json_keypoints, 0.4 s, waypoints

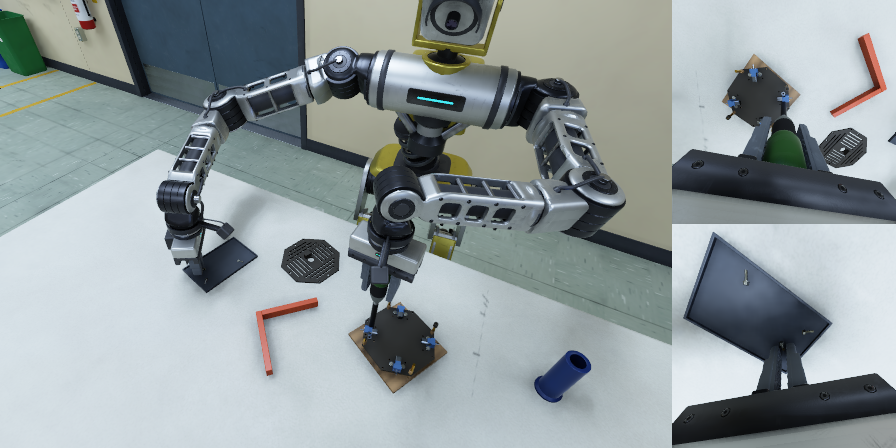R 451 -430 16, 1 -4 -100, 90 44 -1, 9. L 470 -9 157, 1 0 -100, -17 -99 0, 36. Base. Camera 856 24 658, -70 -21 -68, -32 95 4
{"right": {"points": [449.2, -425.0, 136.2, 437.7, -436.1, 16.4, 463.7, -423.3, 16.2]}, "left": {"points": [468.5, -8.9, 277.2, 465.2, -37.0, 157.2, 474.8, 18.6, 157.2]}, "base": [0.0, 0.0, 0.000]}

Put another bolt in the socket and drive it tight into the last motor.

{"right": {"points": [448.3, -424.8, 133.3, 440.8, -434.0, 13.5, 458.7, -425.1, 13.3]}, "left": {"points": [468.6, -8.9, 275.8, 466.0, -32.2, 155.8, 473.9, 13.6, 155.7]}, "base": [0.0, -0.1, 0.000]}
